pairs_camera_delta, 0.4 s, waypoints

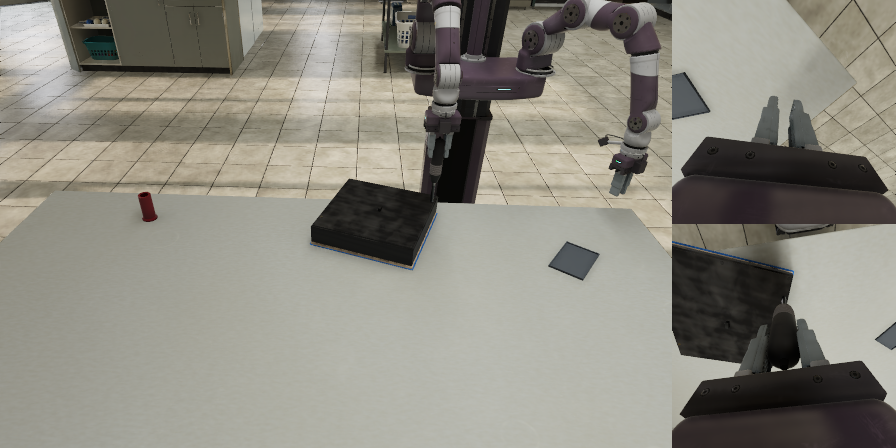R 301 -211 1429, 0 83 56, 100 0 1, 35. L 866 -104 1490, 0 83 56, 89 -25 37, 18. Base. Camera 877, 0 -83 -56

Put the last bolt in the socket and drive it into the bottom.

R: position x=+0 y=+3 z=+2 rotation rx=+0.1 ry=-0.5 rz=-0.7 grip=-10 | L: position x=-1 y=+0 z=+0 | base forward=-1 left=+1 turn_left=+0.0
